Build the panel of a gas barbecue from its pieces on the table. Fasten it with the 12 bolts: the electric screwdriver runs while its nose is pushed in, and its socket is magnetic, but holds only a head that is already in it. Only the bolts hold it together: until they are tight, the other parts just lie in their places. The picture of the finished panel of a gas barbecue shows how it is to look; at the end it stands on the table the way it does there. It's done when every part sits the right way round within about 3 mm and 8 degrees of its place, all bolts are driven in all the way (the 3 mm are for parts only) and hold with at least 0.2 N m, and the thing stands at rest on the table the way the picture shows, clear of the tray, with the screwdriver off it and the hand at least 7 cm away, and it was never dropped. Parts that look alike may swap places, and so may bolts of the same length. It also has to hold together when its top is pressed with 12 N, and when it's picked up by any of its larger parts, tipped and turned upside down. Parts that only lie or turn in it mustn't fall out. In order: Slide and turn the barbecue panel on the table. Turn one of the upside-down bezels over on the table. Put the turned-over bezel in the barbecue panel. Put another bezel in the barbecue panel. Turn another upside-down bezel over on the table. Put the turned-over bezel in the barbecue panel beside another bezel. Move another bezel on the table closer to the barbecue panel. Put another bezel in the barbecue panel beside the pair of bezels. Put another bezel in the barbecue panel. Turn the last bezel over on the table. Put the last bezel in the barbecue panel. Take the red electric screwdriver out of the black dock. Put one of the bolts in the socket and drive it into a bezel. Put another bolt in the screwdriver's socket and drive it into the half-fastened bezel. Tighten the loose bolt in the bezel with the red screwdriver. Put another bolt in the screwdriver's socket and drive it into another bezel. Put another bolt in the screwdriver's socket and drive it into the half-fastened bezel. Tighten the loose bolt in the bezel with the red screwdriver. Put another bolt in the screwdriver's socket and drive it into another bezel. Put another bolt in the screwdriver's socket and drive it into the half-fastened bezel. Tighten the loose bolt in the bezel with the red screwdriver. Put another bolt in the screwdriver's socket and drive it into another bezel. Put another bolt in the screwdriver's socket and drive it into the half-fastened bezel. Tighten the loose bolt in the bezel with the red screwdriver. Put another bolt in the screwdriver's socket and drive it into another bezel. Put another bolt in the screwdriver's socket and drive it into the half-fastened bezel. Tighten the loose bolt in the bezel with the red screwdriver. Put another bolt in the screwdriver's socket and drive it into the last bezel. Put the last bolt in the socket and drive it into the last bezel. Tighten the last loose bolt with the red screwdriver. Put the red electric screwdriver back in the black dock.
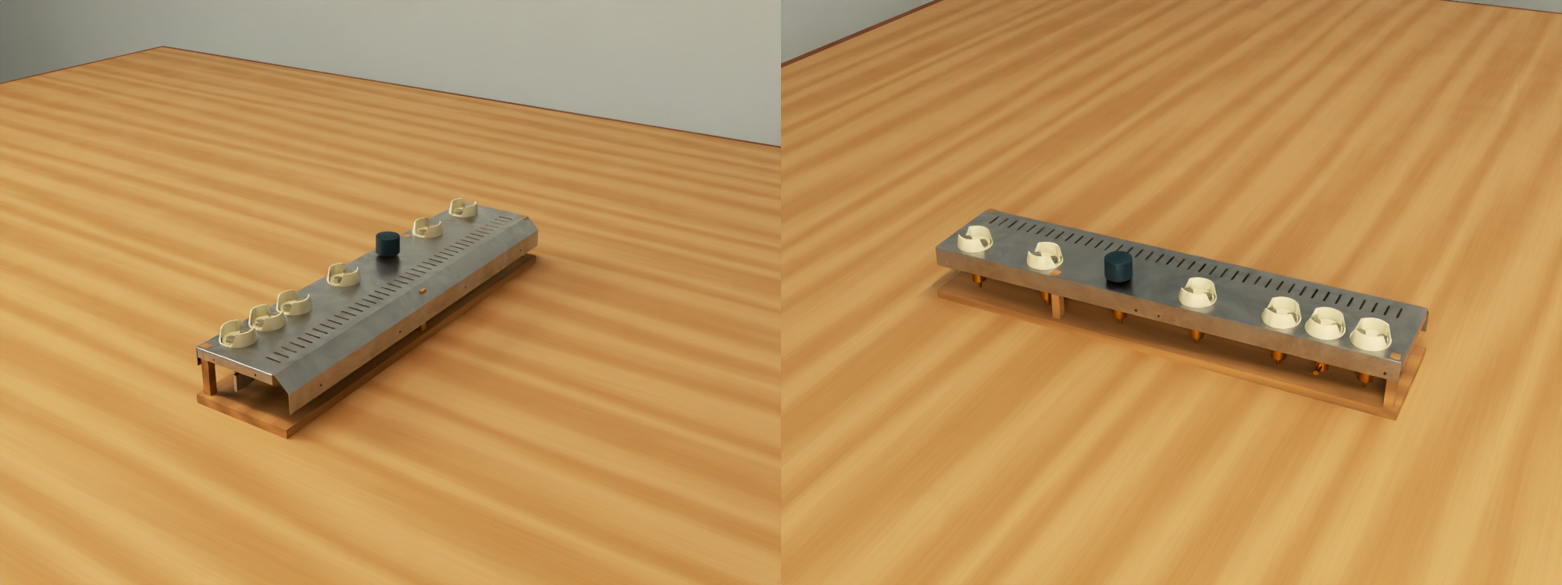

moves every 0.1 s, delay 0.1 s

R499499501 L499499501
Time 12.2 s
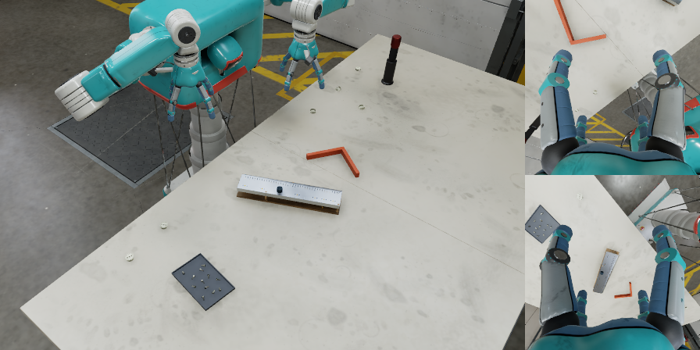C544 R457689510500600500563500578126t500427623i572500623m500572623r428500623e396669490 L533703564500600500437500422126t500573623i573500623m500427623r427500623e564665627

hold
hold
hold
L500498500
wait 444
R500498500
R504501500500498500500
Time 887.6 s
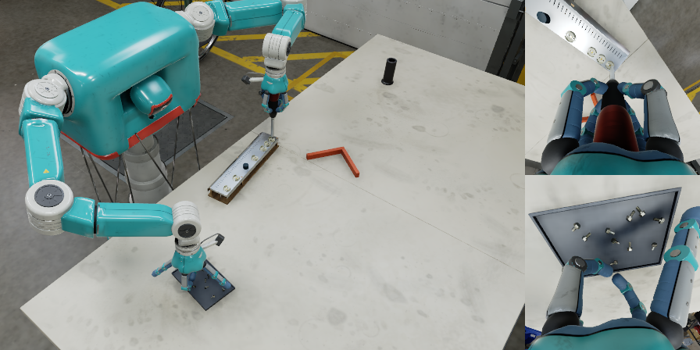C544 R459767425498599487482487403004t500491612i596500609m500509611r404500609e390696426 L512730563498600501422498562022t500518620i518500620m500483619r482500620e527682633

L499500500i474503483m501525484r526503483
L499500501i474503483m502525484r526503483
Li474503483m502525484r526503483
L500498501i474503483m502525484r526503483
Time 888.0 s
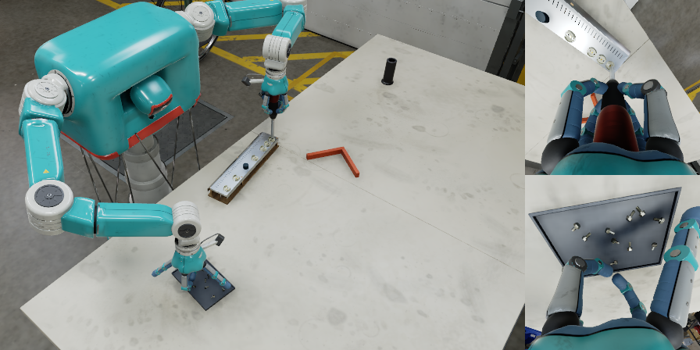C544 R459767425498599487482487403004t500491612i596500609m500509611r404500609e390696426 L512732563498600501422497562022t500518620i518500620m500483619r482500620e527682633

L500498501i474503483m502525484r526503483
L500499501i474503483m502525484r526503483
L499500501i474503483m502525484r526503483
Li474503483m502525484r526503483
Li474503483m502525484r526503483
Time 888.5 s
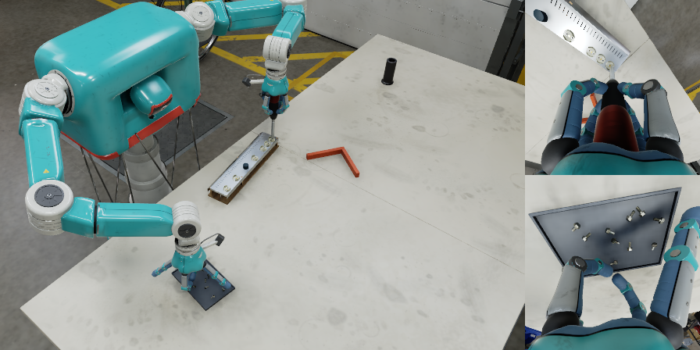C544 R459767425498599487482487403004t500491612i596500609m500509611r404500609e390696426 L513732563498600501422498562022t500518620i518500620m500483619r482500620e527683633

Li474503483m502525484r526503483
Li474503483m502525484r526503483
Li474503483m502525484r526503483
Li474503483m502525484r526503483
Li474503483m502525484r526503483
Li474503483m502525484r526503483
Li474503483m502525484r526503483
Li474503483m502525484r526503483
Li474503483m502525484r526503483
Li474503483m502525484r526503483
Li474503483m502525484r526503483
Li474503483m502525484r526503483
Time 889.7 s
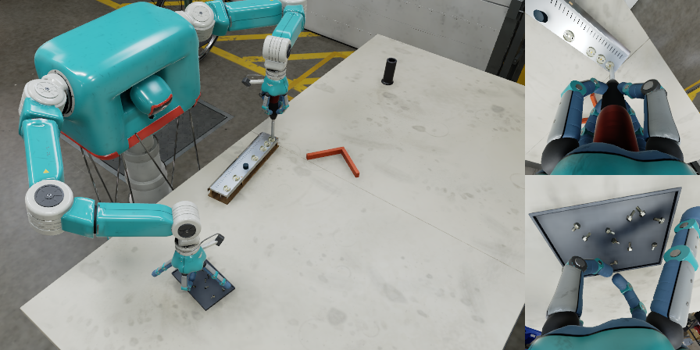C544 R459767425498599487482487403004t500491612i596500609m500509611r404500609e390696426 L512732563498600501422498562022t500518620i518500620m500483619r482500620e527683633

Li474502483m502525484r526503483
Li474502483m502525484r526503483
Li474502483m502525484r526503483
Li474502483m502525484r526503483
Li474502483m502525484r526503483
Li474502483m502525484r526503483
Li474502483m502525484r526503483
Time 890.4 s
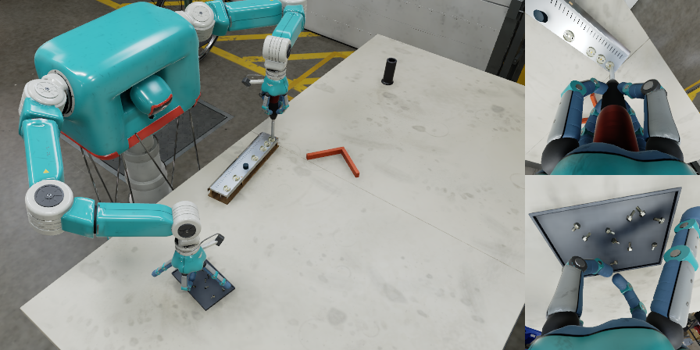C544 R459767425498599487482487403004t500491612i596500609m500509611r404500609e390696426 L512732563498600501422498562022t500518620i518500620m500483619r482500620e527683633

Li474502483m502525484r526503483
Li474502483m502525484r526503483
Li474502483m502525483r526502483
Li474502483m502525483r526502483
Li474502483m502525484r526502483
Li474502483m502525484r526502483
Li474502483m502525484r526502483
Li474502483m502525484r526502483
Li474502483m502525484r526502483
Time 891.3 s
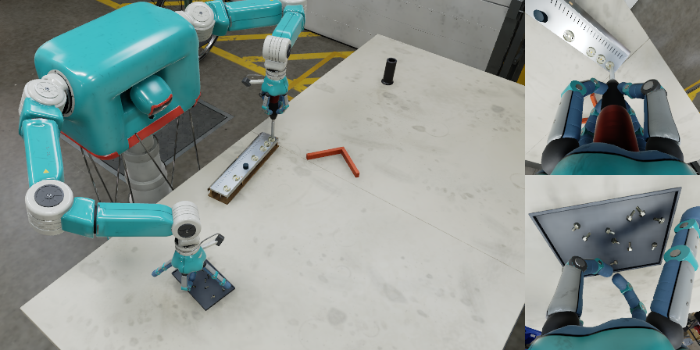C544 R459767425498599487482487403004t500491612i596500609m500509611r404500609e390696426 L512732563498600501422498562022t500518620i518500620m500483619r482500620e527683633

Li474502483m502525484r526502483
Li474502483m502525483r526502483
Li474502483m502525483r526502483
Li474502483m502525484r526502483
Li474502483m502525484r526502483
Li474502483m502525484r526502483
Li474502483m502525484r526502483
Li474502483m502525484r526502483
Li474502483m502525484r526502483
Li474502483m502525484r526502483
Li474502483m502525484r526502483
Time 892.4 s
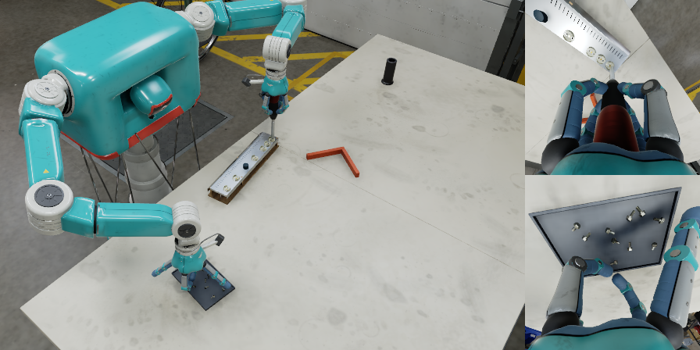C544 R459767425498599487482487403004t500491612i596500609m500509611r404500609e390696426 L512732563498600501422498562022t500518620i518500620m500483619r482500620e527683633

Li474502483m502525484r526502483
Li474502483m502525484r526502483
L499499500i474502483m502525484r526502483
L498499499i474502483m502525484r526502483
Li474502483m502525484r526502483
L498498499i474502483m502525484r526502483
Li474502483m502525484r526502483
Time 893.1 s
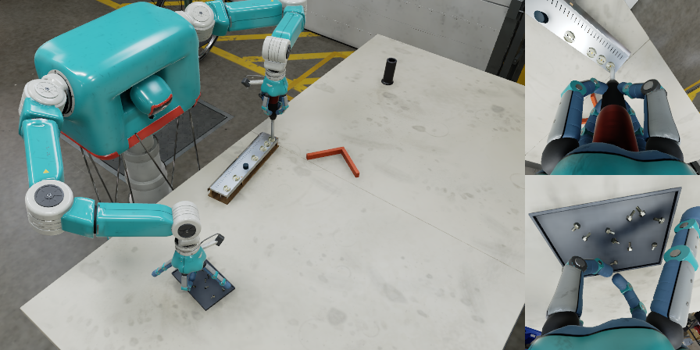C544 R459767425498599487482487403004t500491612i596500609m500509611r404500609e390696426 L512732562498600501422498562022t500518620i518500620m500483619r482500620e527683633

Li474502483m502525484r526502483
L499498501i474502483m502525484r526502483
L501499502i474502483m502525484r526502483
Li474502483m502525484r526502483
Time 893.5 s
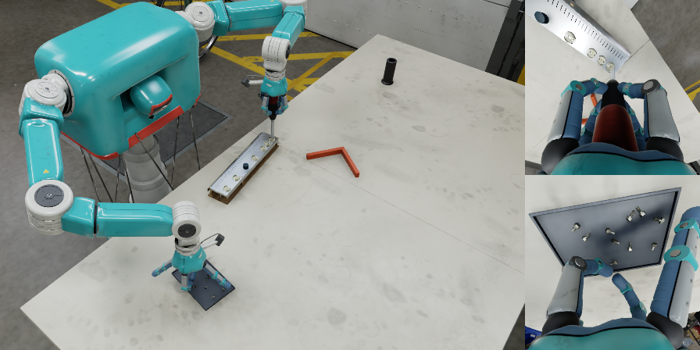C544 R459767425498599487482487403004t500491612i596500609m500509611r404500609e390696426 L512732562498600501422498562022t500518620i518500620m500483619r482500620e527683632

L500498502i474502483m502525484r526502483
Li474502483m502525484r526502483
Li474502483m502525484r526502483
Li474502483m502525484r526502483
Li474502483m502525484r526502483
Li474502483m502525484r526502483
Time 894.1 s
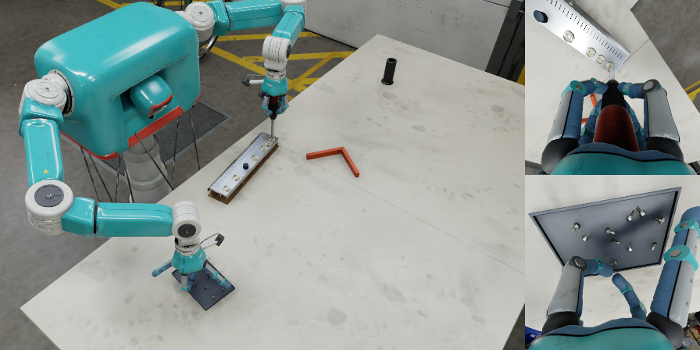C544 R459767425498599487482487403004t500491612i596500609m500509611r404500609e390696426 L512732563498600501422498562022t500518620i518500620m500483619r482500620e527683633

Li474502483m502525484r526502483
Li474502483m502525484r526502483
Li474502483m502525484r526502483
Li474502483m502525484r526502483
Li474502483m502525484r526502483
Li474502483m502525484r526502483
Li474502483m502525484r526502483
Li474502483m502525484r526502483
Li474502483m502525484r526502483
Li474502483m502525484r526502483
Li474502483m502525484r526502483
Li474502483m502525484r526502483
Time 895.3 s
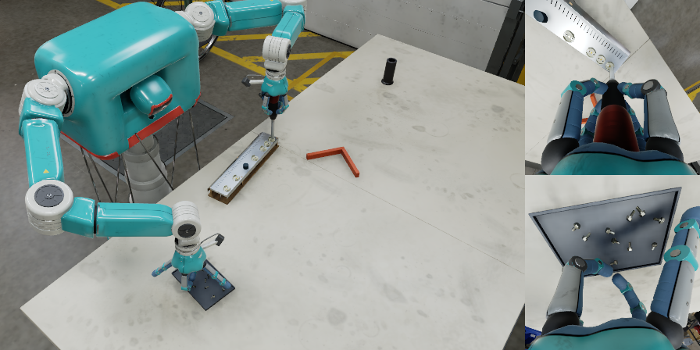C544 R459767425498599487482487403004t500491612i596500609m500509611r404500609e390696426 L512732563498600501422498562022t500518620i518500620m500483619r482500620e527683633

Li474502483m502525484r526502483
Li474502483m502525484r526502483
Li474502483m502525484r526502483
Li474502483m502525484r526502483
Li474502483m502525484r526502483
Li474502483m502525484r526502483
Li474502483m502525484r526502483
Li474502483m502525484r526502483
Li474502483m502525484r526502483
Li474502483m502525484r526502483
Li474502483m502525484r526502483
Li474502483m502525484r526502483
Li474502483m502525484r526502483
Li474502483m502525484r526502483
Li474502483m502525484r526502483
Li474502483m502525484r526502483
Li474502483m502525484r526502483
Li474502483m502525484r526502483
Li474502483m502525484r526502483
Li474502483m502525484r526502483
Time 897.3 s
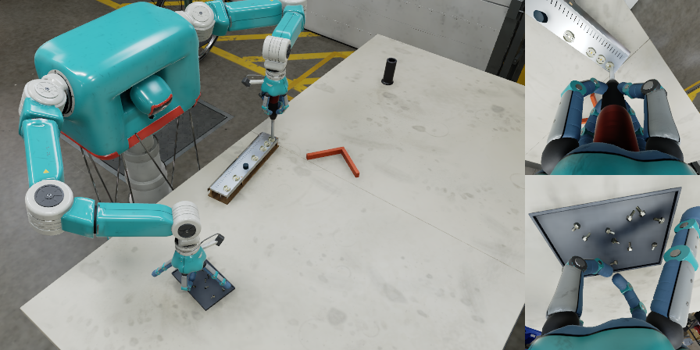C544 R459767425498599487482487403004t500491612i596500609m500509611r404500609e390696426 L512732563498600501422498562022t500518620i518500620m500483619r482500620e527683633

Li474502483m502525484r526502483
Li474502483m502525484r526502483
Li474502483m502525484r526502483
Li474502483m502525484r526502483
Li474502483m502525484r526502483
Li474502483m502525484r526502483
Li474502483m502525484r526502483
L499499500i474502483m502525484r526502483
L499501500i474502483m502525484r526502483
L499502501i474502483m502525484r526502483
L499503501i474502483m502525484r526502483
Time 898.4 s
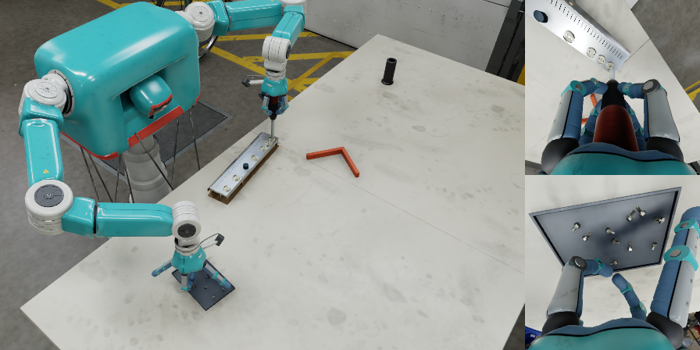C544 R459767425498599487482487403004t500491612i596500609m500509611r404500609e390696426 L512733563498600501422498562022t500518620i518500620m500483619r482500620e527683633

L499503501i474502483m502525484r526502483
Li474502483m502525484r526502483
Li474502483m502525484r526502483
Li474502483m502525484r526502483
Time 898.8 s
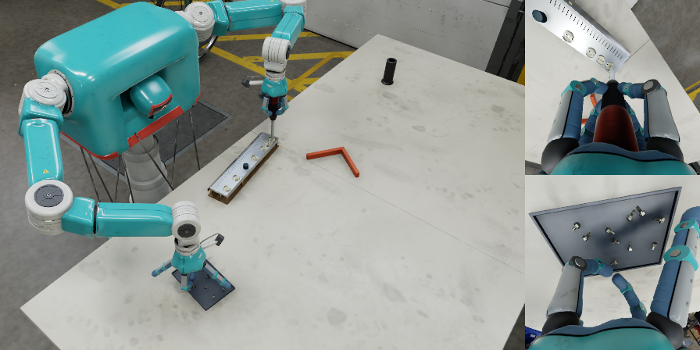C544 R459767425498599487482487403004t500491612i596500609m500509611r404500609e390696426 L512733563498600501422498562022t500518620i518500620m500483619r482500620e527683633

Li474502483m502525484r526502483
L500502501i474502483m502525484r526502483
Li474502483m502525484r526502483
L499502501i474502483m502525484r526502483
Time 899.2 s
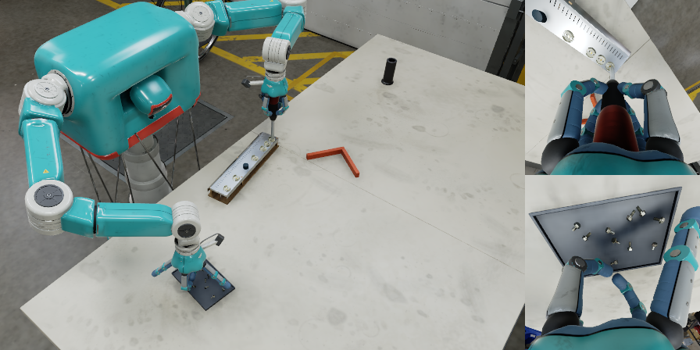C544 R459767425498599487482487403004t500491612i596500609m500509611r404500609e390696426 L512733563498600501422498562022t500518620i518500620m500483619r482500620e527683633

Li474502483m502525484r526502483
Li474502483m502525484r526502483
Li474502483m502525484r526502483
Li474502483m502525484r526502483
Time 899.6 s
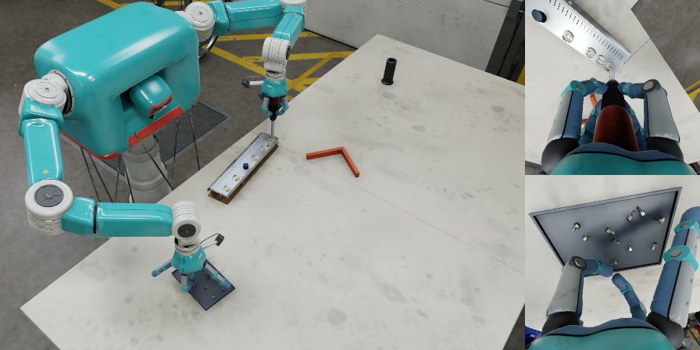C544 R459767425498599487482487403004t500491612i596500609m500509611r404500609e390696426 L512734563498600501422498562022t500518620i518500620m500483619r482500620e527683633

Li474502483m502525484r526502483
L499502501i474502483m502525484r526502483
Li474502483m502525484r526502483
Li474502483m502525484r526502483
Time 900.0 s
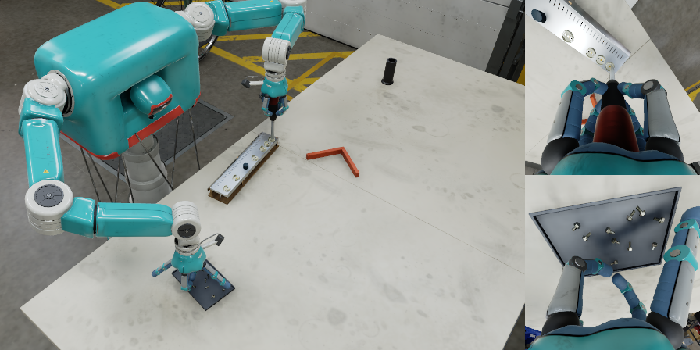C544 R459767425498599487482487403004t500491612i596500609m500509611r404500609e390696426 L512734563498600501422498562022t500518620i518500620m500483619r482500620e527683633

Li474502483m502525484r526502483
Li474502483m502525484r526502483
Li474502483m502525484r526502483
Li474502483m502525484r526502483
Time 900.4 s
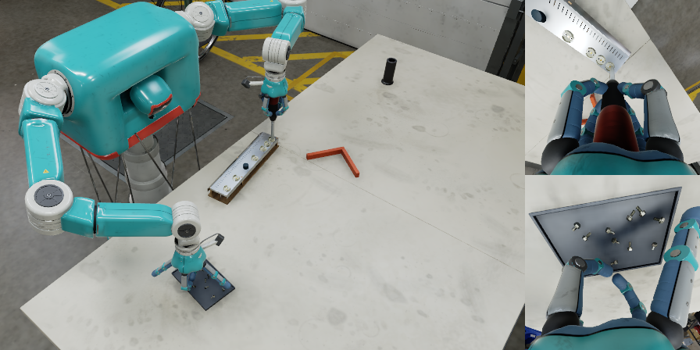C544 R459767425498599487482487403004t500491612i596500609m500509611r404500609e390696426 L512734563498600501422498562022t500518620i518500620m500483619r482500620e527683633

L500502500i474502483m502525484r526502483
Li474502483m502525484r526502483
Li474502483m502525484r526502483
L499501501i474502483m502525484r526502483
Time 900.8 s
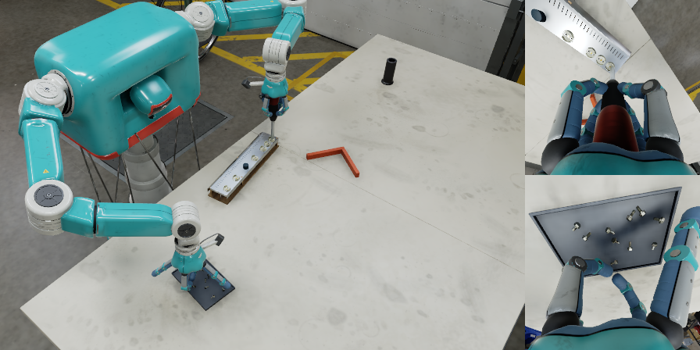C544 R459767425498599487482487403004t500491612i596500609m500509611r404500609e390696426 L512734562498600501421498562022t500519620i518500620m500483619r482500620e527684633

Li474502483m502525484r526502483
Li474502483m502525484r526502483
Li474502483m502525484r526502483
Li474502483m502525484r526502483
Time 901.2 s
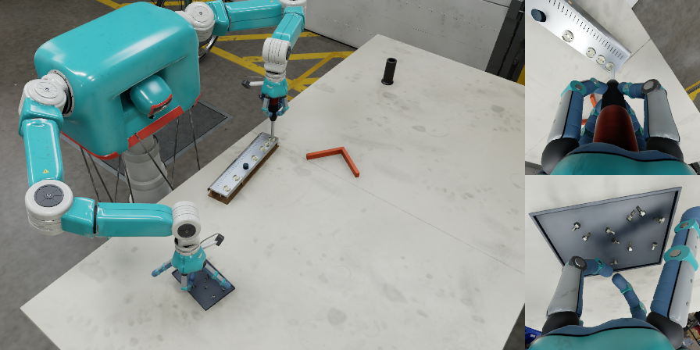C544 R459767425498599487482487403004t500491612i596500609m500509611r404500609e390696426 L512734563498600501422498562022t500519620i518500620m500483619r482500620e527684633

Li474502483m502525484r526502483
Li474502483m502525484r526502483
Li474502483m502525484r526502483
Li474502483m502525484r526502483
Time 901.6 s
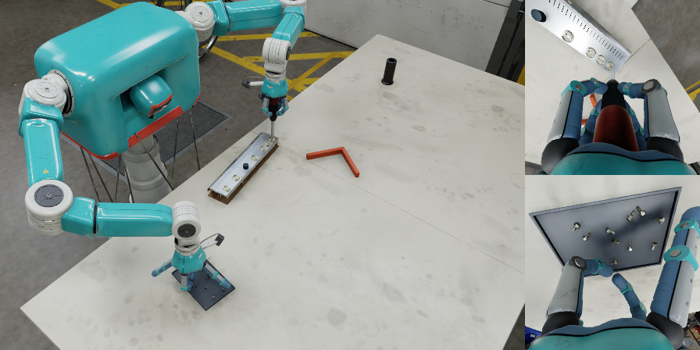C544 R459767425498599487482487403004t500491612i596500609m500509611r404500609e390696426 L512734563498600501422498562022t500519620i518500620m500483619r482500620e527684633

Li474502483m502525484r526502483
Li474502483m502525484r526502483
Li474502483m502525484r526502483
Li474502483m502525484r526502483
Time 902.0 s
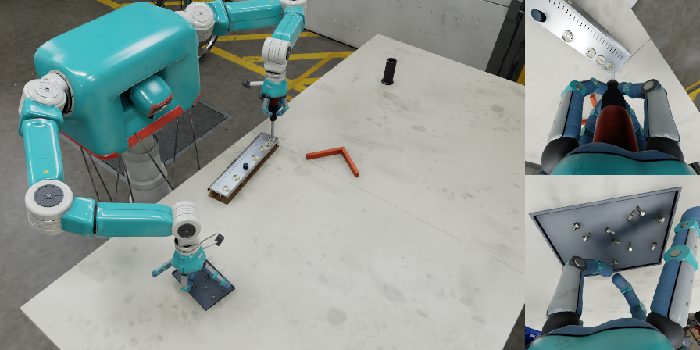C544 R459767425498599487482487403004t500491612i596500609m500509611r404500609e390696426 L512734563498600501422498562022t500519620i518500620m500483619r482500620e527684633

Li474502483m502525484r526502483
Li474502483m502525484r526502483
Li474502483m502525484r526502483
Li474502483m502525484r526502483
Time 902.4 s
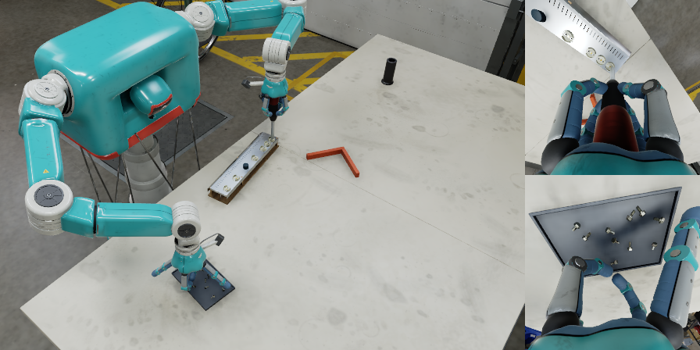C544 R459767425498599487482487403004t500491612i596500609m500509611r404500609e390696426 L512734563498600501422498562022t500519620i518500620m500483619r482500620e527684633

Li474502483m502525484r526502483
Li474502483m502525484r526502483
Li474502483m502525484r526502483
Li474502483m502525484r526502483
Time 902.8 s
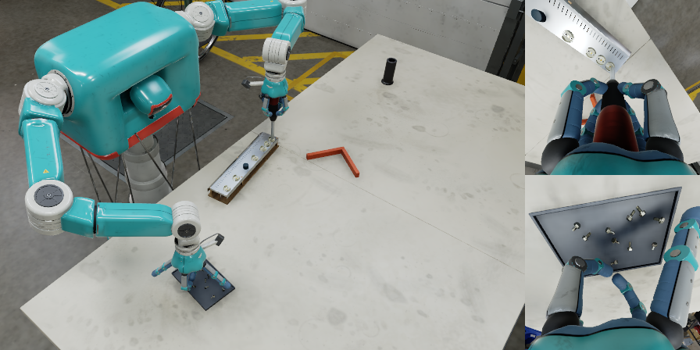C544 R459767425498599487482487403004t500491612i596500609m500509611r404500609e390696426 L512734563498600501422498562022t500519620i518500620m500483619r482500620e527684633

Li474502483m502525484r526502483
Li474502483m502525484r526502483
Li474502483m502525484r526502483
Li474502483m502525484r526502483
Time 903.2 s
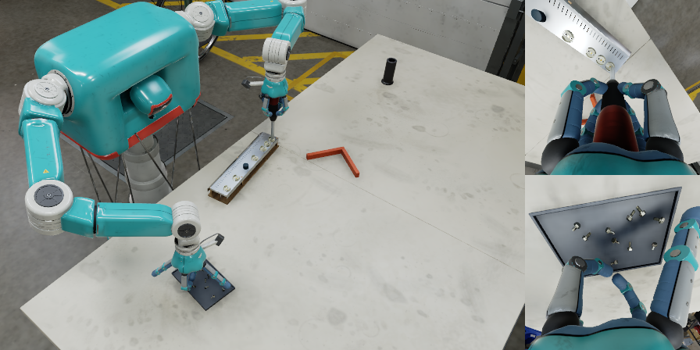C544 R459767425498599487482487403004t500491612i596500609m500509611r404500609e390696426 L512734563498600501422498562022t500519620i518500620m500483619r482500620e527684633

Li474502483m502525484r526502483
Li474502483m502525484r526502483
Li474502483m502525484r526502483
Li474502483m502525484r526502483
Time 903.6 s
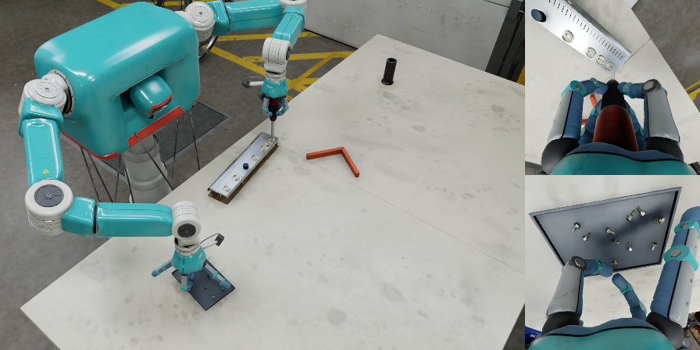C544 R459767425498599487482487403004t500491612i596500609m500509611r404500609e390696426 L512734563498600501422498562022t500519620i518500620m500483619r482500620e527684633

Li474502483m502525484r526502483
Lt500482489i474502482m502525484r526502483
Li474502482m502525484r526502483
Li474502483m502525484r526502483
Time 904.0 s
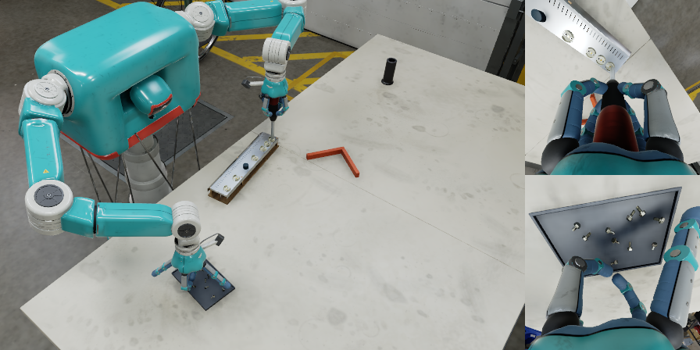C544 R459767425498599487482487403004t500491612i596500609m500509611r404500609e390696426 L512734563498600501422498562022t500519620i518500620m500483619r482500620e527684633

Li474502483m502525484r526502483
Li474502483m502525484r526502483
Li474502483m502525484r526502483
Li474502483m502525484r526502483
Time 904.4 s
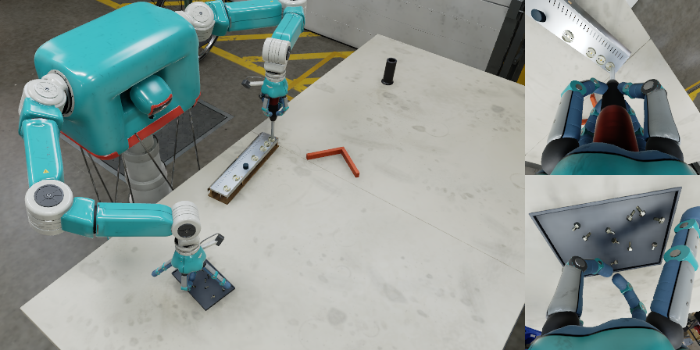C544 R459767425498599487482487403004t500491612i596500609m500509611r404500609e390696426 L512734563498600501422498562022t500519620i518500620m500483619r482500620e527684633

Li474502483m502525484r526502483
Li474502483m502525484r526502483
Li474502483m502525484r526502483
Li474502483m502525484r526502483
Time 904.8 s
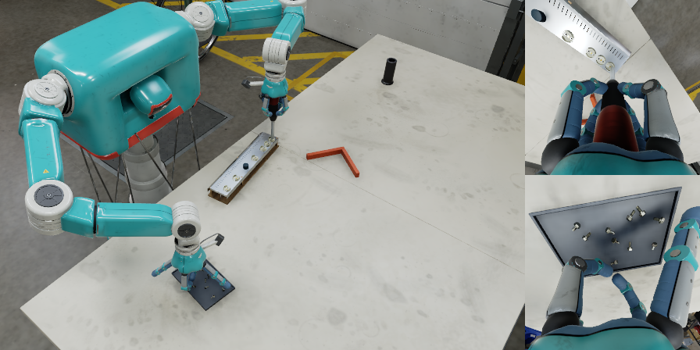C544 R459767425498599487482487403004t500491612i596500609m500509611r404500609e390696426 L512734563498600501422498562022t500519620i518500620m500483619r482500620e527684633

Li474502483m502525484r526502483
Li474502483m502525484r526502483
Li474502483m502525484r526502483
Li474502483m502525484r526502483
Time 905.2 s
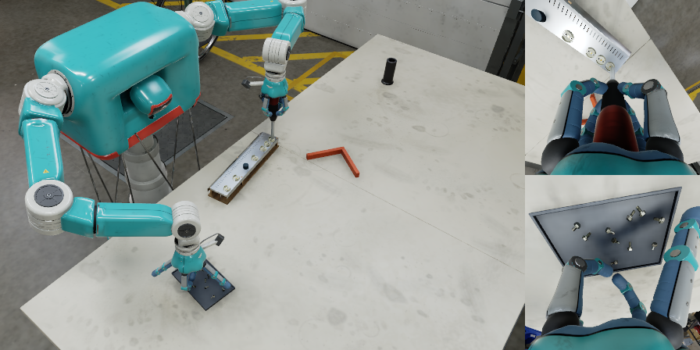C544 R459767425498599487482487403004t500491612i596500609m500509611r404500609e390696426 L512734563498600501422498562022t500519620i518500620m500483619r482500620e527684633

Li474502483m502525484r526502483
Li474502483m502525484r526502483
Li474502483m502525484r526502483
Li474502483m502525484r526502483
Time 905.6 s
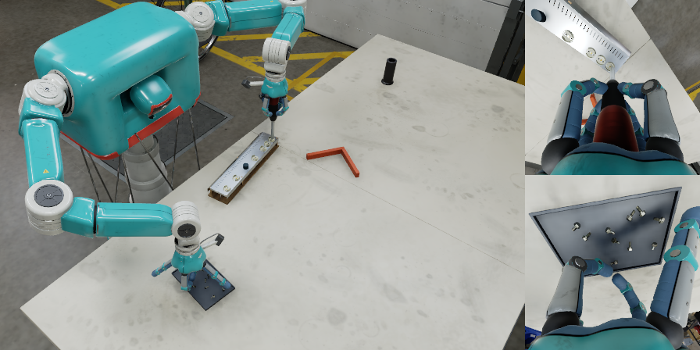C544 R459767425498599487482487403004t500491612i596500609m500509611r404500609e390696426 L512734563498600501422498562022t500519620i518500620m500483619r482500620e527684633

Li474502483m502525484r526502483
Li474502483m502525484r526502483
Li474502483m502525484r526502483
Li474502483m502525484r526502483
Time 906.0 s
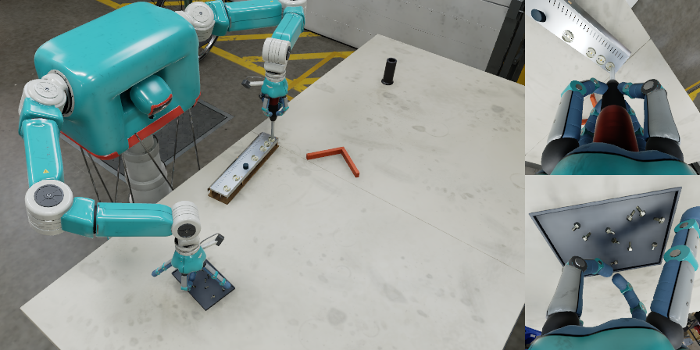C544 R459767425498599487482487403004t500491612i596500609m500509611r404500609e390696426 L512734563498600501422498562022t500519620i518500620m500483619r482500620e527684633

Li474502483m502525484r526502483
Li474502483m502525484r526502483
L499501500i474502483m502525484r526502483
L498500498502500499500i474502483m502525484r526502483
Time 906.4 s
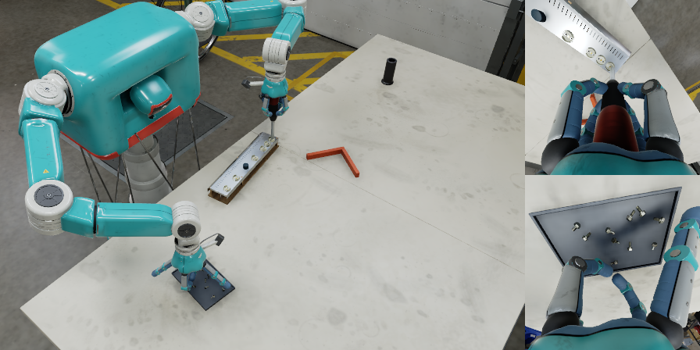C544 R459767425498599487482487403004t500491612i596500609m500509611r404500609e390696426 L512734563498600501422498562022t500519620i518500620m500483619r482500620e527684633

L496499495505500497500i474502483m502525484r526502483
L494500492508500496500i474502483m502525484r526502483
L492501489510500495500i474502483m502525484r526502483e508503464
L491502487511500493500i474502483m502525484r526502483e507497458
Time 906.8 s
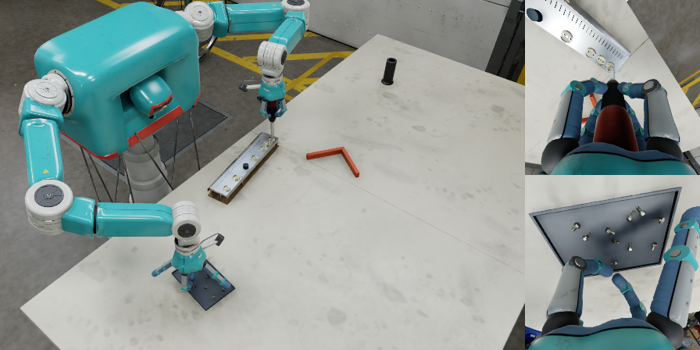C544 R459767425498599487482487403004t500491612i596500609m500509611r404500609e390696426 L511734560503599510422496562022t500519620i518500620m500483619r482500620e529685626

L490503487512500492500i474502483m502525484r526502483e505493456
L490504488512500493500i474502483m502525484r526502483e502491456
R499499501500500501500 L491505489512500494500i474502483m502525484r526502483e500490459
L492504490510500494500i474502483m502525484r526502483e498490464
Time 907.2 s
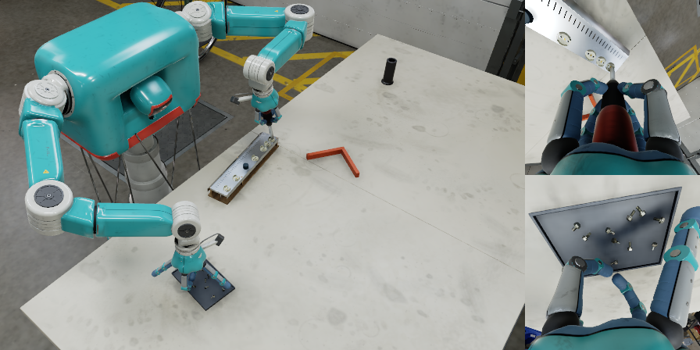C544 R459767425498599487482487403004t500491612i596500609m500509611r404500609e390696426 L507735555514595527421494561022t500519620i518500620m500483619r482500620e531682608

L495503494507500496500i474502483m502525484r526502483e497492476
L497503498504500498500i474502482m502525484r526502483
L499502500i474502482m502525484r526502483e499494495
Li473502482m502525484r526502483e500491498
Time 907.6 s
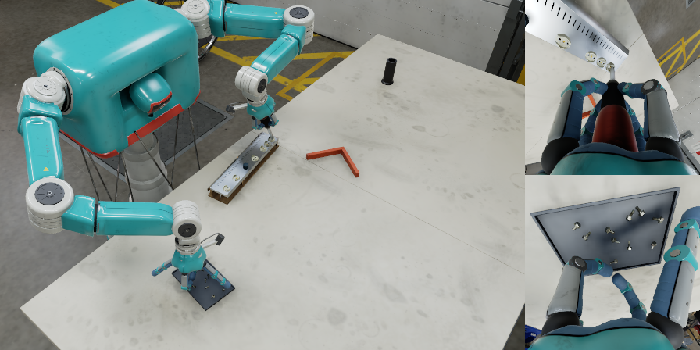C544 R459767425497599487482487403004t500491612i596500609m500509611r404500609e390695426 L506736552519591536421493560022t500519620i518500620m500483619r482500620e530678596

L500498501i474502482m502525484r526502483
L499496502i474502482m502525484r526502483e500491501
L499494502i473502482m502525484r526502483
L499493501i473502482m502525484r526502483e499488501
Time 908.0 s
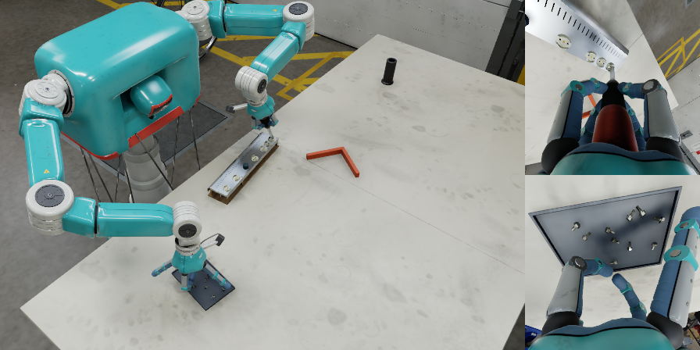C544 R459767425497599487482486403004t500491612i596500609m500509611r404500609e390696426 L506735552519591536421492560022t500519620i518500620m500483619r482500620e530675595

L500492501498500501500i473502482m502525484r526502483e499486505
Re500498500 L501491502495500503500i473502482m502525484r526502483
L503490507491500505500i473502482m502525484r526502483
L505491510488500507500i473502482m502525484r526502483
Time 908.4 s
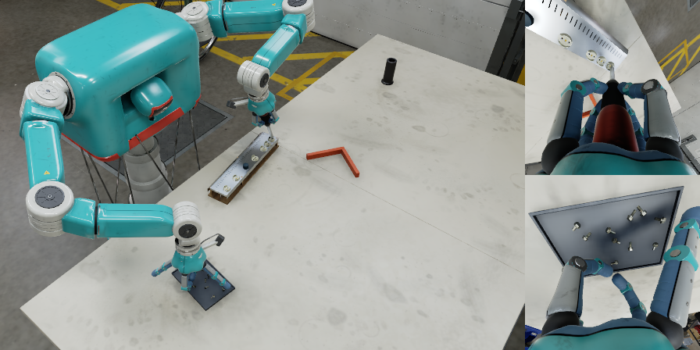C544 R459767425497599487482487403004t500491612i596500609m500509611r404500609e390697425 L507732553516594531421493561022t500519620i518500620m500483619r482500620e530670598

L506495512488500508500i473502482m502525484r526502483
R500499500 L507495512487500508500i473502482m502525484r526502483
L507495512487500507500i473502482m502525484r526502483e495503545
L506495511488500506500i473502482m502525484r526502483
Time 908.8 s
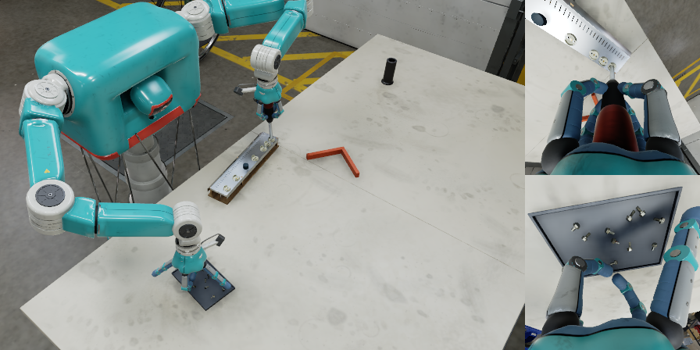C544 R459767425497599487482487403004t500491612i596500609m500509611r404500609e390696426 L509731557504599512422496562022t500519620i518500620m500483619r482500620e530668616

L504497508491500505500i473502482m502525484r526502483
L502497505495500503500i473502482m502525484r526502483
L501497503498500502500i473502482m502525484r526502483
Li473502482m502525484r526502483
